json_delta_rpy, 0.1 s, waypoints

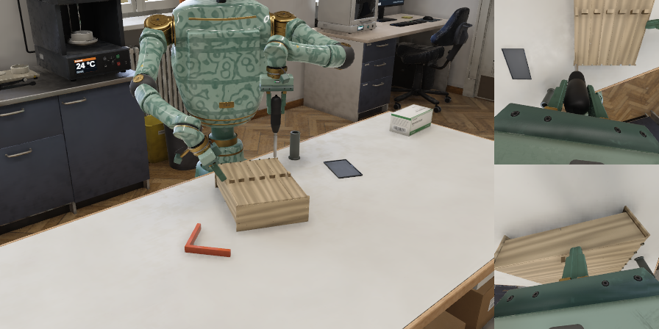R 568 -75 100, -4 51 -86, -100 -9 -1, 0. L 427 134 270, 0 0 -100, -14 -99 0, 35. Base. Camera 2092 -255 834, -90 16 -41, 17 99 0

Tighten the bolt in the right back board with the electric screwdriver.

{"right": {"position": {"x": -0.4, "y": 0.4, "z": -3.4}, "rotation": {"roll": -0.3, "pitch": 0.1, "yaw": 0.1}}, "left": {"position": {"x": 0.9, "y": -0.3, "z": 0.7}, "rotation": {"roll": 0.0, "pitch": -0.2, "yaw": -0.3}, "grip": 0.00}, "base": {"forward": -0.1, "left": 0.0, "turn_left": 0.0}}
